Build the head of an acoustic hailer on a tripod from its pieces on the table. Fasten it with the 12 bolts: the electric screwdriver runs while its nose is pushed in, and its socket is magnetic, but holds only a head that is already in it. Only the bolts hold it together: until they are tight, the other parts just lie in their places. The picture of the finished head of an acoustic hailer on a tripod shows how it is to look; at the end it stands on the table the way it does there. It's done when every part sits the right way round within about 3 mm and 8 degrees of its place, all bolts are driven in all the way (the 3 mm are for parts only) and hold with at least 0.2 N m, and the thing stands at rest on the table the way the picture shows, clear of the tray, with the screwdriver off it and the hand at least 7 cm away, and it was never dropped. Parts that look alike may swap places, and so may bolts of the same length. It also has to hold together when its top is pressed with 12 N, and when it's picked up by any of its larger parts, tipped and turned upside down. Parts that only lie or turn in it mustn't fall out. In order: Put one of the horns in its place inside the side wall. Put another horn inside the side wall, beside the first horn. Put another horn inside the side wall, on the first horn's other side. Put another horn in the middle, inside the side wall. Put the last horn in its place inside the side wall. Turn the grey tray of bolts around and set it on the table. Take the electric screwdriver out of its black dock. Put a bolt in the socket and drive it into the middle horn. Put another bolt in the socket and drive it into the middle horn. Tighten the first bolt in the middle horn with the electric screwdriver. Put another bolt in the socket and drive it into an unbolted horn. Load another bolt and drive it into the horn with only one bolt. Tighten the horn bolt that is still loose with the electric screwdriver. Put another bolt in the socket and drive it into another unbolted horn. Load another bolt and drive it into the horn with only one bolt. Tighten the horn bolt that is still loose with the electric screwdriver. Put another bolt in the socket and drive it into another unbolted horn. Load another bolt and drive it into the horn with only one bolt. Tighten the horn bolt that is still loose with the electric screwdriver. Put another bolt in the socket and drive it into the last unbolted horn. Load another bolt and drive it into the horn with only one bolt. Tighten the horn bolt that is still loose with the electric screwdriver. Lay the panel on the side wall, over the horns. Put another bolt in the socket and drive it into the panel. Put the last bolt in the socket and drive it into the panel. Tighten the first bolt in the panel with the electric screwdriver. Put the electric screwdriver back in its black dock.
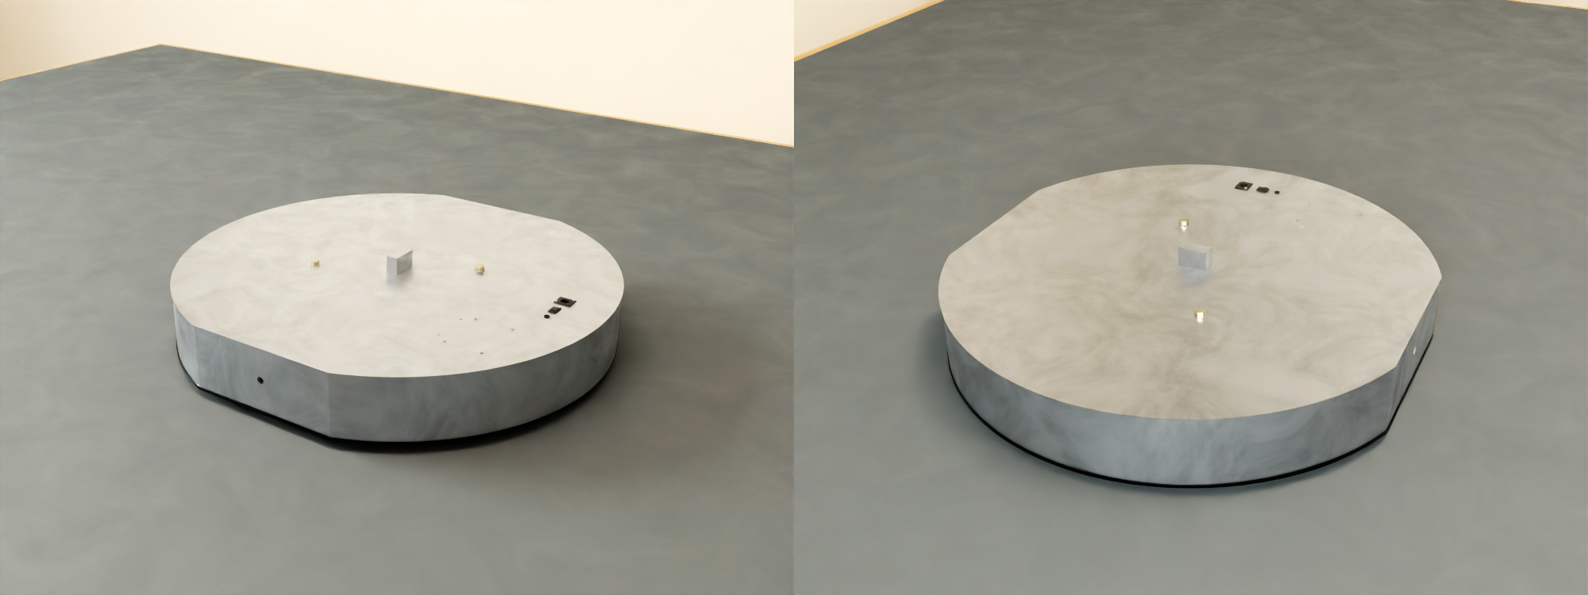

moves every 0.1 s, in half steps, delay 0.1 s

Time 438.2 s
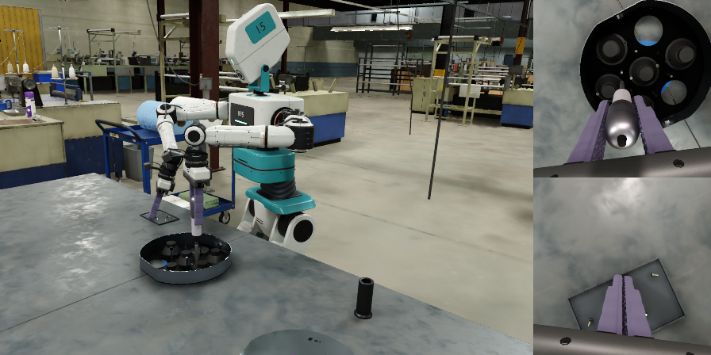C516 R389663664467594491474500597002e392566733 L451624557499600500458500591036e527557562

L497502499
L498500497
hold
L503500501
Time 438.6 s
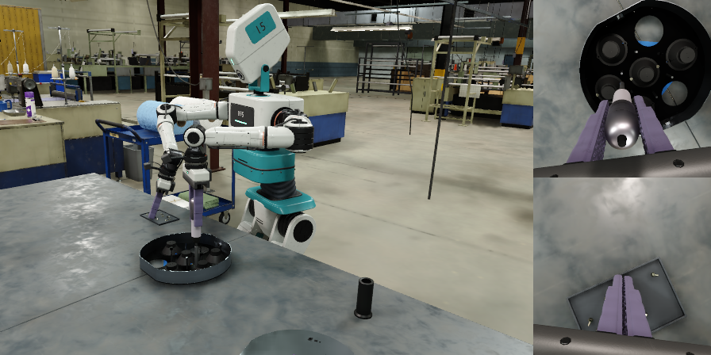C516 R389663664467594491474500597002e392566733 L451625557499600500458500591036e527557562

L502500503
L498500504
L496500500
L499500494500500500500
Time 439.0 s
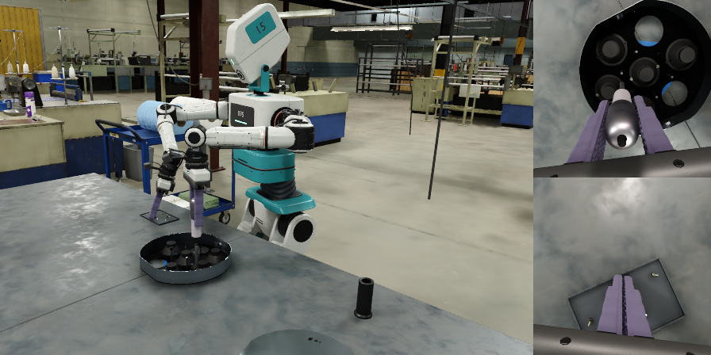C516 R389663664467594491474500597002e392566733 L451625557499600499458501591036e527557562

L502500496
L504500502
L504500507
L504500507
